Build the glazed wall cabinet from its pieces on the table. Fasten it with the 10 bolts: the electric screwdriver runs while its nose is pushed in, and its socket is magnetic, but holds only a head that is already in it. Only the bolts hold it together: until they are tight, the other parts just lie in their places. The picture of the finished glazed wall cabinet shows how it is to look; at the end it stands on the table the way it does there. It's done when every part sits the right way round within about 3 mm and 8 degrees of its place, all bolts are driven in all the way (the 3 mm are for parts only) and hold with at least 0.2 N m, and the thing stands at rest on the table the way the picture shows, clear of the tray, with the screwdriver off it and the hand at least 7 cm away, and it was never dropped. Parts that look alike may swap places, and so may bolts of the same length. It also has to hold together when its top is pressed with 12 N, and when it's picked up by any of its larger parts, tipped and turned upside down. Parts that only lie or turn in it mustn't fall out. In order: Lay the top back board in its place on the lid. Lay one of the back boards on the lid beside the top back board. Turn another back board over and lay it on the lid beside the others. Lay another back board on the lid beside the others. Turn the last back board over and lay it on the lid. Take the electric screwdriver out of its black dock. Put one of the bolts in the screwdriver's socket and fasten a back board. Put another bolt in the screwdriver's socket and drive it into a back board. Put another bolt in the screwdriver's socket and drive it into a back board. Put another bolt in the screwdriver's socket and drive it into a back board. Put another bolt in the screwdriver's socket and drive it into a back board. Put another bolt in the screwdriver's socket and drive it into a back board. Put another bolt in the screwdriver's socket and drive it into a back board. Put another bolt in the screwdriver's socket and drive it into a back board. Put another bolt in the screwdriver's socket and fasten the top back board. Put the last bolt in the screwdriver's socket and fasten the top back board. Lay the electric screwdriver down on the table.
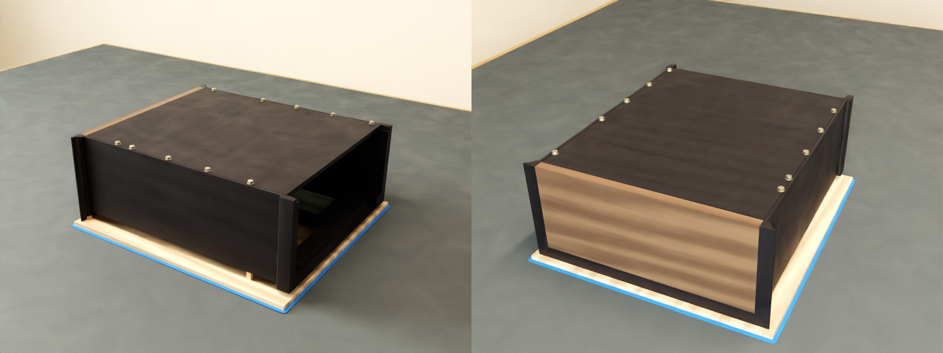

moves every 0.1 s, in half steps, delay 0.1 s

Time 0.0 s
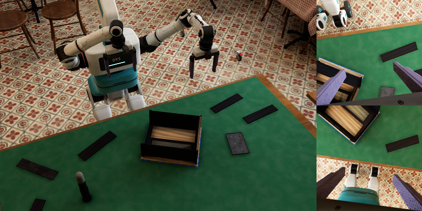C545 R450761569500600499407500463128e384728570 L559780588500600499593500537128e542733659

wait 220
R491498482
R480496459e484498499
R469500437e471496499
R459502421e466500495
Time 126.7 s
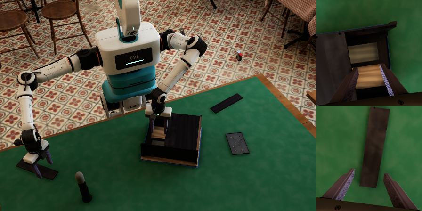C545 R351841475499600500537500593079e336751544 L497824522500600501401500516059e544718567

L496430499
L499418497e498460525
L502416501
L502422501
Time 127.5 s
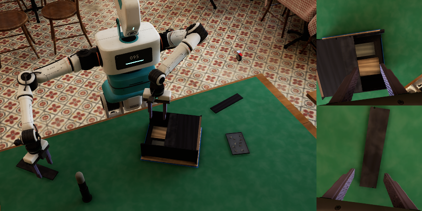C545 R351841475499600500537500593079e336752544 L496795523500600500401500516059e545706576

hold
hold
hold
L504500499501498498500
L518496498499492497500
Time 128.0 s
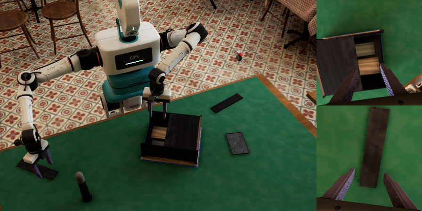C545 R351841475499600500537500593079e336752544 L496794523500600501401500516059e545706576

L537492496497484497500e520500511
L560488497497476495500e534504518
L583486499497466490500e542506525
L603482501496456488500e552508533
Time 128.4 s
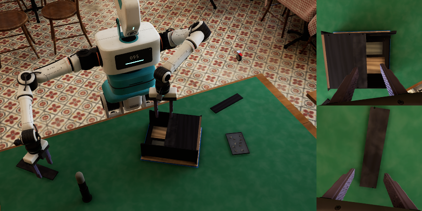C545 R351841475500600500537500593079e336751544 L507792522504600499400504501059e549706578

L621480510494448487500e560510541
L637480519492440485500e563514551
L649480527491434482500e565520558
L655482540491428482500e567524565
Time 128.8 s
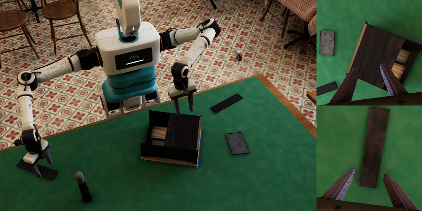C545 R351841475500600500537500593079e336751544 L535788525515599498410512459059e562708588

L659484554489422482500e565528571
L658490569489420482500e561534576
L652494581490418480500e553540579
L642498591490418480500
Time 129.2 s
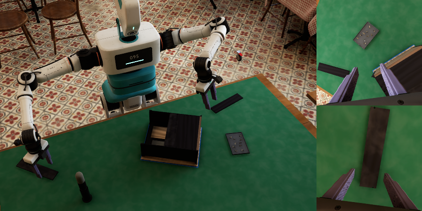C545 R351841475500600500537500593079e336751544 L570785538527596502451516414059e577715604

L628502596490420480500e539546579
L612506599490424480500
L595510600492430480500
L577510596491436482500e519544563
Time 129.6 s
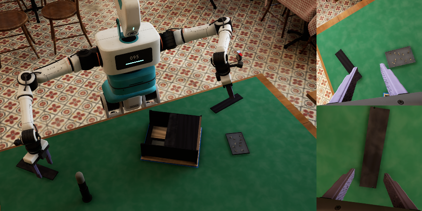C545 R351841475500600500537500593079e336752544 L597786559536592513510510401059e586725622

L561512586493444483500
L547514573496454486500
L533510558498464489500
L520506541499474491500
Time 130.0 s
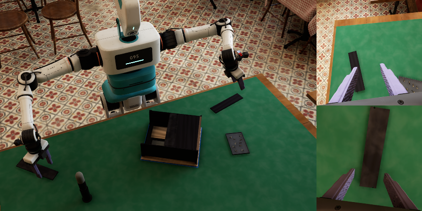C545 R351841475500600500537500593079e336751544 L609789577538589523549502413059e589734635

L511502523499486496500
hold
L499500502
hold
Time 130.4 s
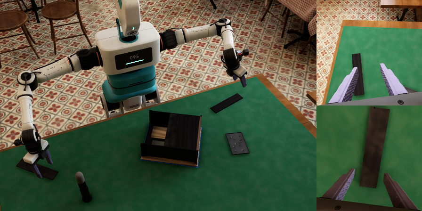C545 R351841475499600500537500593079e336751544 L612790581538589526557499418059e589737638

hold
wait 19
L500502500500500500503
L500514506499500504500
L501534517494500511508
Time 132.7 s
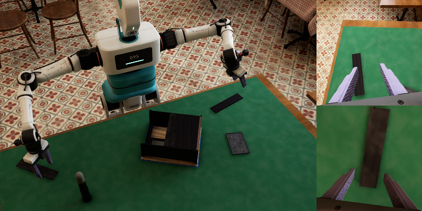C545 R351841475499600500537500593079e336751544 L611790581538589526557500418059e589737638

L500560536488500517500
L498582550484500522505
L495594553483500526500
L494596549483500526505
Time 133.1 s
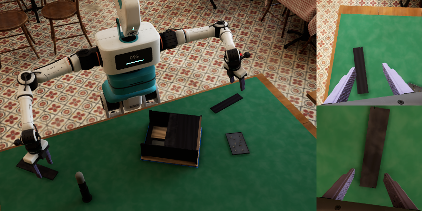C545 R351841475500600500537500593079e336751544 L611805590525595517557500418072e588747650

L495594547483500526500
L497592547483500526500
L497588541484500522500
L498582531489500515500
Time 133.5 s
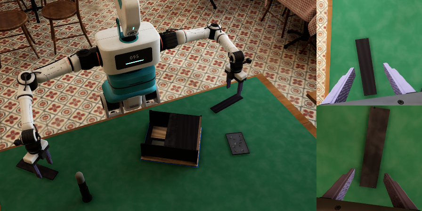C545 R351841475500600500537500593079e336751544 L610826600505600504557501418077e581761667

L498570518495500509500
L499560508499500504505e501488503
L501538503
hold
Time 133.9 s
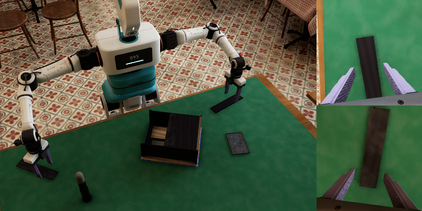C545 R351841475499600500537500593079e336752544 L610841604499600501556501417077e579762671

L501500498
L501500498498500499497
hold
hold
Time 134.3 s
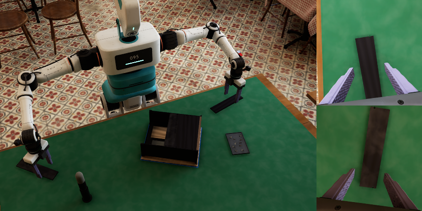C545 R351841475499600500537500593079e336752544 L610842604499600500556500417082e579762671

hold
hold
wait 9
L501510503e503488497
L501522503502498501494
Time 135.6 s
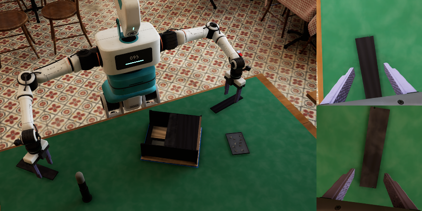C545 R351841475499600500537500593079e336752544 L610842604499600500556500417079e579762671

L502528501e508482490
L502530501500500500488
L500524500e506486494
L499518502
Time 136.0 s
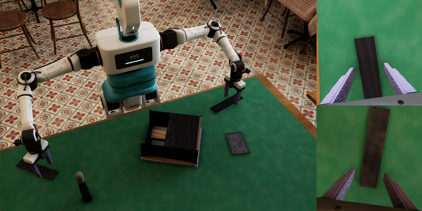C545 R351841474500600500537500593079e336751544 L610847604499600501557501418075e580758669

L500510500
L500502500
hold
L500502500500500500460
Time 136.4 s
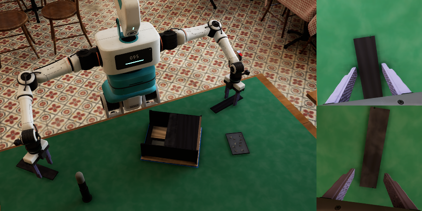C545 R351841475499600500537500593079e336751544 L610850604499600501557501418067e581757668

L500502500500500500460
L500502500500500500460
hold
L499500502500500500460
L499500502500500500490
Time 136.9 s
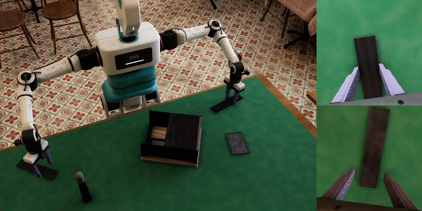C545 R351841475499600500537500593079e336751544 L610850604499600500557501418052e581757668

L500500500500500500490
L500500500500500500490
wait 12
L498480499
L494452498
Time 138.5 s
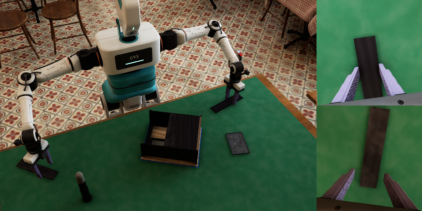C545 R351841475499600500537500593079e336751544 L610850604499600500557500418052e581757669

L485430489500512500500
L475418479502528501500
L463414471502538501500
L454414467500542500500e505504491
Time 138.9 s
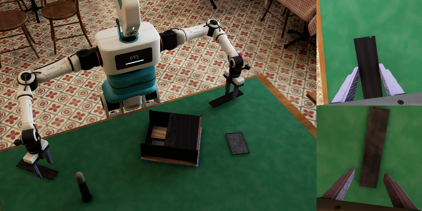C545 R351841475499600500537500593079e336751544 L607835602500600500548500412052e579757671

L448420461499546502500
L442428453499548502500
L436438447500548500500
L431450443500548500500
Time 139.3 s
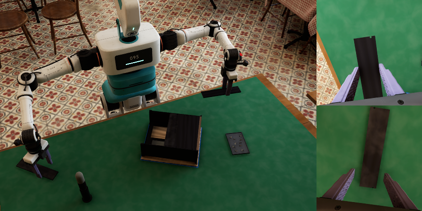C545 R351841475499600500537500593079e336752544 L595818593500600500515500401052e582757667

L424466438499548502500
L416480438499548502500
L411492438499546502500
L409498438497544501500e518464422
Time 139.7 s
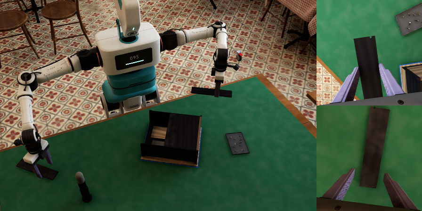C545 R351841475499600500537500593079e336752544 L578809580501600500478500402052e587751654

L409500438497544501500
L411502440497544501500e507464410
L414502437497544501500
L416498431497544501500
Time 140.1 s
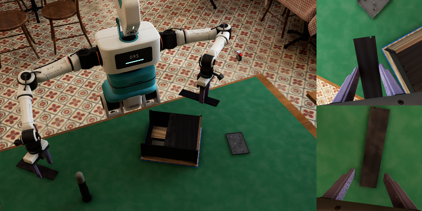C545 R351841475499600500537500593079e336751544 L558809567501600499446500416052e591743635

L414500431499542502500
L415500433498542499500e475472394
L416500436498544499500
L419498439497544501500
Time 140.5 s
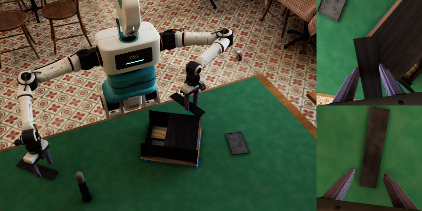C545 R351841475499600500537500593079e336751544 L539809552501600499421500439052e587737610

L418498436497544501500
L416500431497544501500
L414500431498544499500e439492412
L417502434498544499500
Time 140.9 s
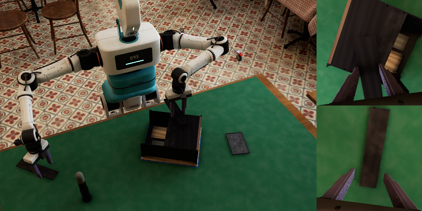C545 R351841475499600500537500593079e336752544 L521809538500600499405500469052e577735588

L420502437496542501500
L423504440496542501500
L435504450498536499500
L451508464498528499500
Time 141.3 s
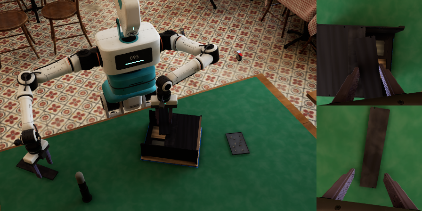C545 R351841475499600500537500593079e336752544 L502810524500600497400500502052e561735571

L470520477497516501500
L487532487
L497526495
L499510497
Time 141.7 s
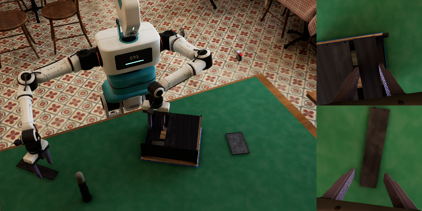C545 R351841475499600500537500593079e336752544 L495814518500600497401500516052e554738566

hold
hold
hold
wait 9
L505508497500502500500
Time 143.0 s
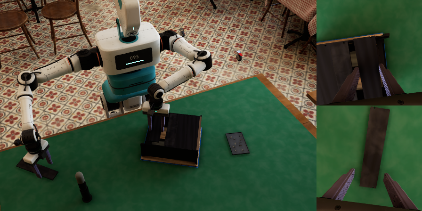C545 R351841475499600500537500593079e336752544 L494815518500600497401500516052e554739565

L511518493
L512518496
L508512501
L503510503
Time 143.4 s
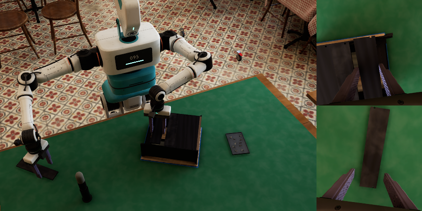C545 R351841475499600500537500593079e336752544 L496818517500600497401500516052e555741566

L501508504
L500506506
L500506506501500498500
L501506509
